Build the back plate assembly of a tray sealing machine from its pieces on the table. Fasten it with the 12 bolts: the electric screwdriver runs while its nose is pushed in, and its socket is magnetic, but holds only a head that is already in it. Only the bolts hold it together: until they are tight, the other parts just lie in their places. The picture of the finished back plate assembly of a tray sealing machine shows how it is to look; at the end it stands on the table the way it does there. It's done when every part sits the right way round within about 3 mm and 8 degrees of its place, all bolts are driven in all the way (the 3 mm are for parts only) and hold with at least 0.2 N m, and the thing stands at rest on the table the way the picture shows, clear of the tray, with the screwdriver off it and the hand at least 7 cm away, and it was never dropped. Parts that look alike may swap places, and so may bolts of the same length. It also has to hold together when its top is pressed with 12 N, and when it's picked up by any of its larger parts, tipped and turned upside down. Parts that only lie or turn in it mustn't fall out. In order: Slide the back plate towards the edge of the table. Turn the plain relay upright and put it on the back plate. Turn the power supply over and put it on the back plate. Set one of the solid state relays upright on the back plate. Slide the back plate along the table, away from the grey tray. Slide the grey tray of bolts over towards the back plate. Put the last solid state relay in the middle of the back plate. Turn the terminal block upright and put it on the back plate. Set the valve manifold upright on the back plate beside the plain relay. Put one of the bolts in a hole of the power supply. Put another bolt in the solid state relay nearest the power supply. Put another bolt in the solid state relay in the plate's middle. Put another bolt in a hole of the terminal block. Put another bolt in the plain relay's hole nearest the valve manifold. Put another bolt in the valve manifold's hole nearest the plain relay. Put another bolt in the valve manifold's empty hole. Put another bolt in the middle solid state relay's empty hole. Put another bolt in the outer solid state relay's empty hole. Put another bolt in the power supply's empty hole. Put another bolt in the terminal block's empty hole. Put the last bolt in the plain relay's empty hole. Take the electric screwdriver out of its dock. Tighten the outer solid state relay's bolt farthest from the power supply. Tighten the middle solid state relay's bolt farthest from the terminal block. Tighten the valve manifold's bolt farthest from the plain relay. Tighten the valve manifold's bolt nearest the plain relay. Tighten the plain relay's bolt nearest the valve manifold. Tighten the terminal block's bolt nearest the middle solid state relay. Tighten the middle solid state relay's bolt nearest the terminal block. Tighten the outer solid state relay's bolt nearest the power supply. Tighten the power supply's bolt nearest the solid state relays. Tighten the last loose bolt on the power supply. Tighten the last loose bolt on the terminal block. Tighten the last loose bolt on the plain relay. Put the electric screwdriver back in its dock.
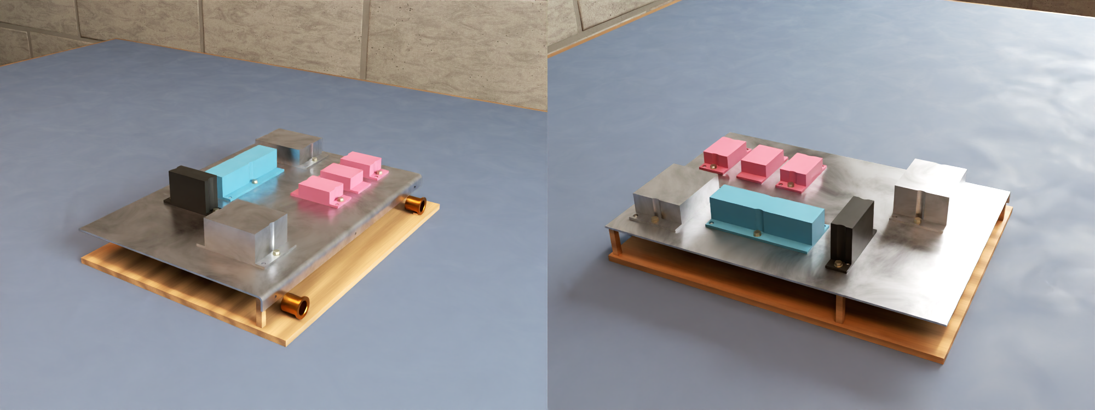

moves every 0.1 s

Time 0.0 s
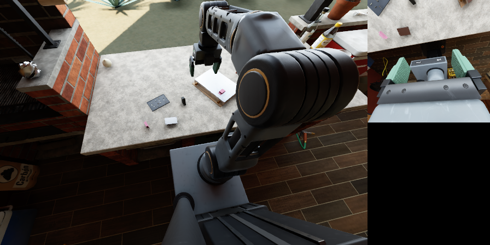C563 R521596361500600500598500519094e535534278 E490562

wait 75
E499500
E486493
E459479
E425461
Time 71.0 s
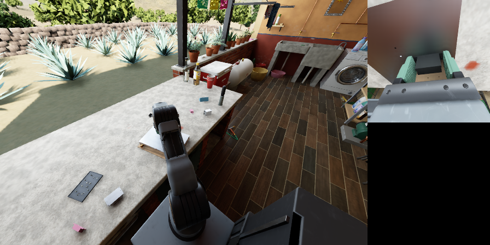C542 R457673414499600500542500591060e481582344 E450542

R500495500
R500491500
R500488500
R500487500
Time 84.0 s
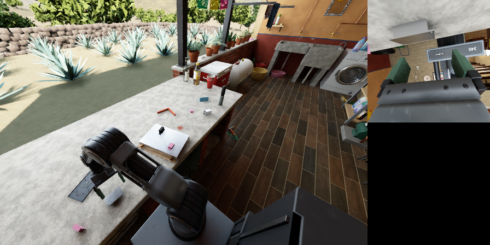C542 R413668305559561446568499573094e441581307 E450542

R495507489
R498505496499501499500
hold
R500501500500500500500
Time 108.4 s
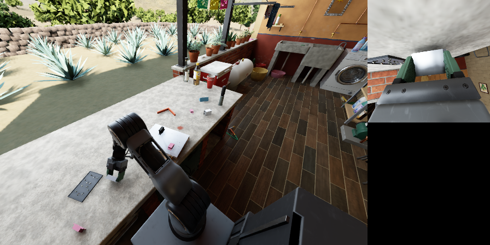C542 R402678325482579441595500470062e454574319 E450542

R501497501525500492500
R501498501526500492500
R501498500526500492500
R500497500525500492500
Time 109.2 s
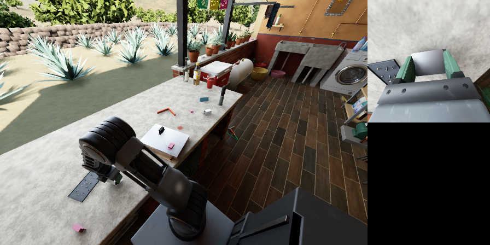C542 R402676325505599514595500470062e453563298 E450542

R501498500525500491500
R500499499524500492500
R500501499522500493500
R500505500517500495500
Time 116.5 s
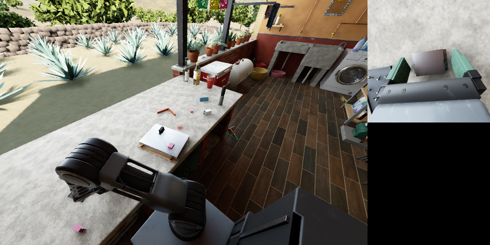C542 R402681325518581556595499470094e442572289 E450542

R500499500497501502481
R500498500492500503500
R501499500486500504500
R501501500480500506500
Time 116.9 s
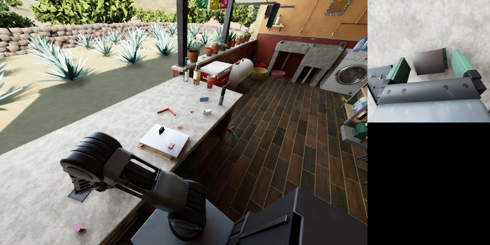C542 R402681325515588546595500470094e445569291 E450542

R500502499477500507500
R499502498476500508500
R499504498477501508500
R499505500482501506500
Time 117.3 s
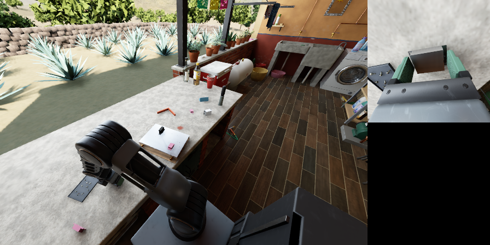C542 R402682324505599513595500469075e450566299 E450542

R499505500487500504500
R500504499492500503500
R500503500
R501502500499500500500
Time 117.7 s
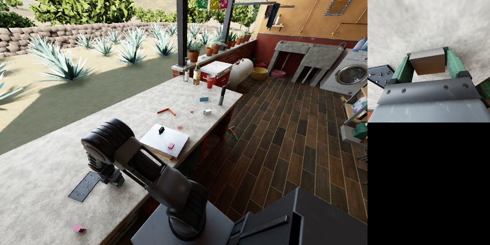C542 R402684324500600500595500469075e450567303 E450542

R500501500500500500460
R500500500500500500460
R500500499500500500460
hold
R500500500500500500460
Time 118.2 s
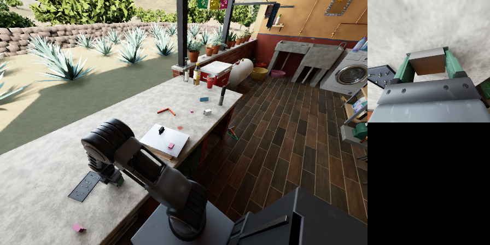C542 R402684323500600500595500469063e450568303 E450542

R500500500500500500460
R500500500500500500490
R500500500500500500490
R500500500500500500490
R501498501
R502495502500499500500
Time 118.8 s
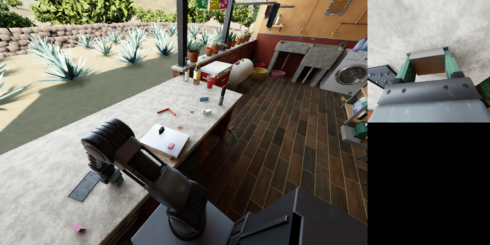C542 R402683324500600500595500469062e450567303 E450542

R507490506500496500500
R513487511500494500500
R521486517500490500500
R527487522500487500500
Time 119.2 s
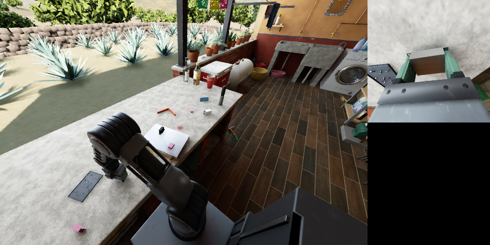C542 R409678329500600500598500481062e455563304 E450542

R532489526500486499500
R534490528500485499500
R535491528500484500500
R535491528500484500500
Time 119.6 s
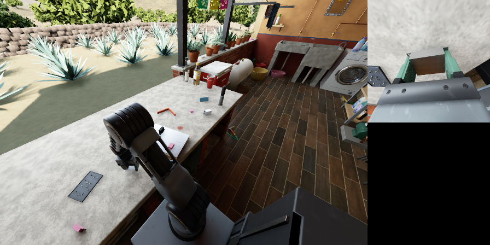C542 R422675340500600500600500501062e464558309 E450542

R535491528500485499500
R535490529500485499500
R535489529500484500500
R534490529501484500500
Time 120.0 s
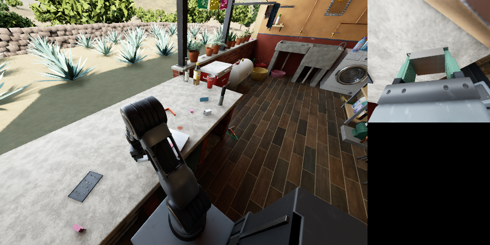C542 R439670354500600499596501528062e473555313 E450542

R534492528501484499500
R534494528500484499500
R535496529500484500500
R536498529500484500500
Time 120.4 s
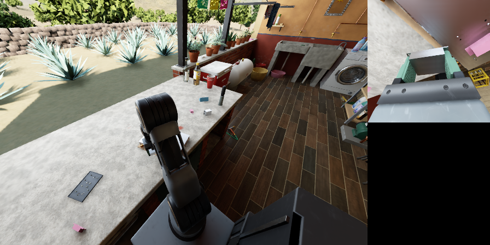C542 R454668366499600500587501550062e481555317 E450542

R535499529500484499500
R535499529501484499500
R535499528501484500500
R535499528500484500500
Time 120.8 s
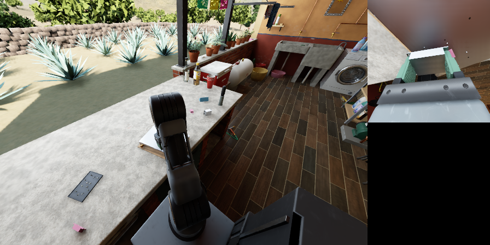C542 R469668379499600500572501570062e488556323 E450542

R535500529500484500500
R535500530500484499500
R534500529501484499500
R532501527501485500500
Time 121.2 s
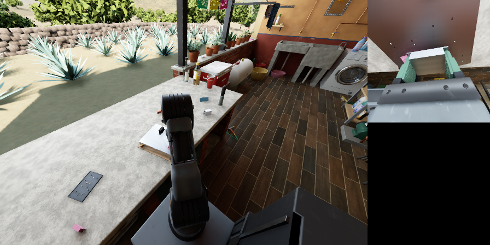C542 R482668390500600500555500583062e494560329 E450542

R528502522500488500500
R521503517500491500500
R512503510501494500500
R506503504
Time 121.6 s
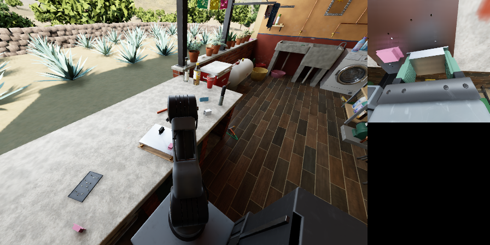C542 R492669398499600500542500591062e498564334 E450542

R502502501500499499500
hold
hold
R500499500
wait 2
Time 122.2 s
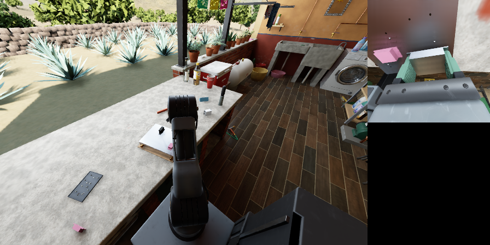C542 R492670398500600500542500591062e498564335 E450542

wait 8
R502500499
R504502498
R504502498
R504502497
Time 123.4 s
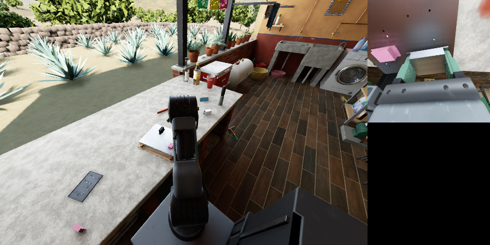C542 R493671397500600500542500591062e499564335 E450542

R504503497
R504503498500501501500
R504503498
R504503498
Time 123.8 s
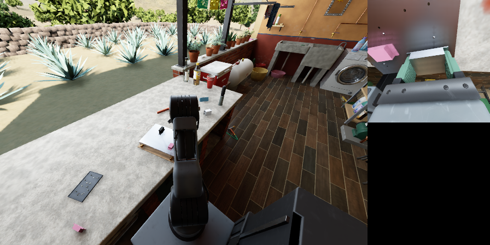C542 R495672396499600500543501590062e500564335 E450542

R503504499
R502504499
R501502499
R501501500
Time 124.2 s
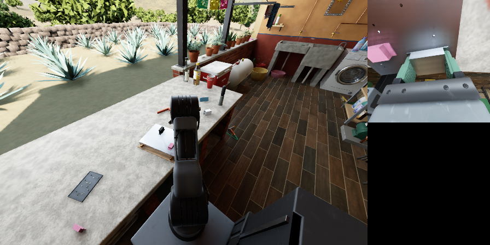C542 R496674396499600500543500590062e500565335 E450542

R501502500
R500502500
R500499500
hold
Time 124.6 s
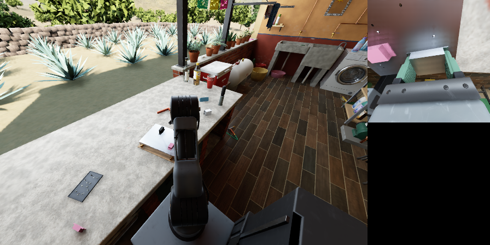C542 R496674396499600500542500591062e500565336 E450542

hold
hold
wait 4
R500501500
R500501499
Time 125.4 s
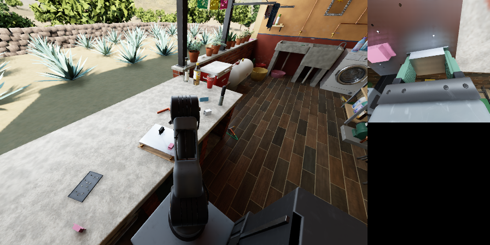C542 R496674396499600500542500591062e501565336 E450542

R500502499500499500500
R501503499
R501502499500499500500
R501501500
R501501500500500500500
R501501501500501500500
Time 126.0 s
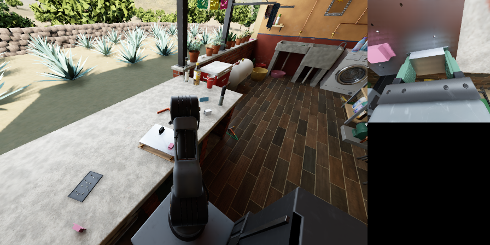C542 R496675396499600500542500591062e500565336 E450542

hold
R500501501500502500500
R500501500
hold
R500501500500501500500
R500501500500500500500
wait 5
R501501500500500500514
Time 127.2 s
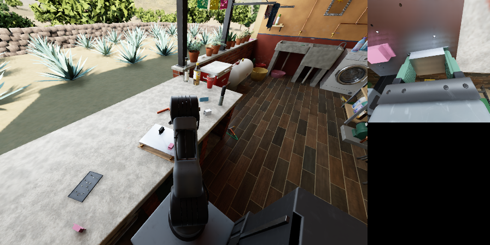C542 R496675396500600500542500591062e500565336 E450542

R500502500
hold
hold
R500500500500500500516
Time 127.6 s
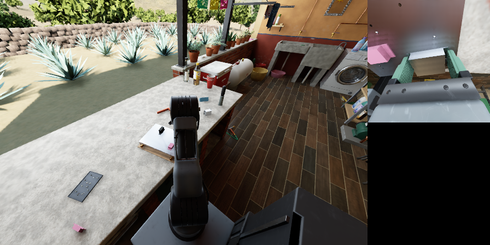C542 R496675396500600500542500591076e500565336 E450542

R500498500
R500495500
R500492500
R500488500
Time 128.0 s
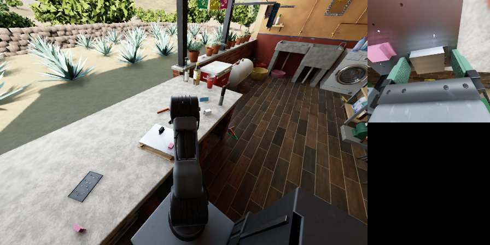C542 R496673396500600500542500591092e500564335 E450542

R500488499
R500490499
R500494500
hold
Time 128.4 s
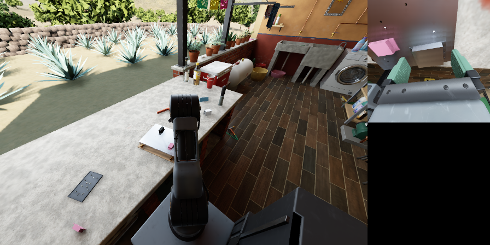C542 R496669396500600500542500591092e500562333 E450542

hold
hold
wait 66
E508502
E531508
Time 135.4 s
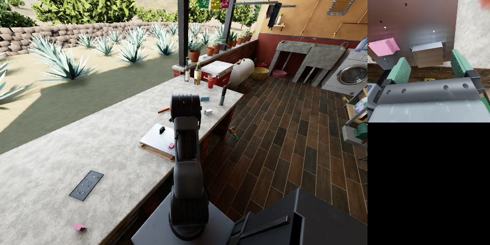C543 R499669396500600500544500590092e502562333 E451542

E564517
E596525
E618531
E624532
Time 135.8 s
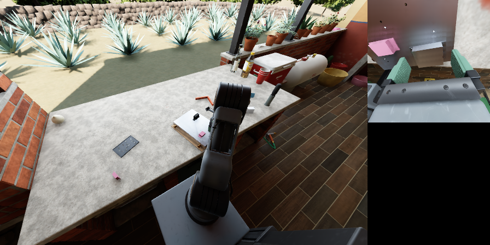C548 R554667388500600500571500571092e537560328 E470547

E614530
E588523
E553514
hold
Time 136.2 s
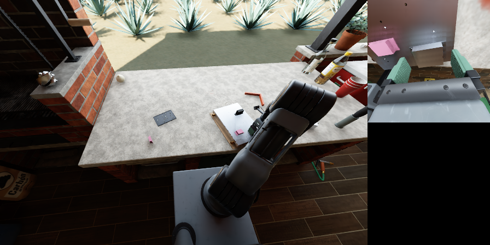C554 R616665352500600500594500534092e575558305 E495554

hold
hold
hold
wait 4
R500498500
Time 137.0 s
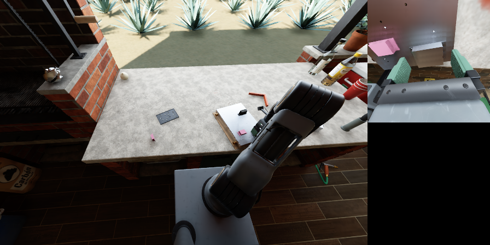C554 R618664350500600500595500533092e576558303 E496554

R500496500
R496493500501501500500
R490490500502502500478
R481490499502504501500
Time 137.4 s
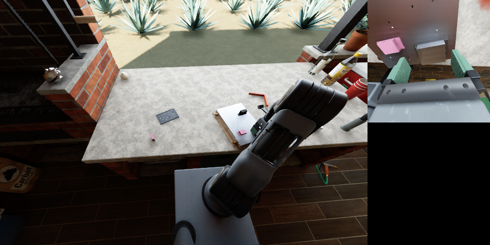C554 R615661350500600502595500531092e574556302 E496554

R472493498502507501500
R464495499503509501500
R459496500504510501500
R456497499505510501500
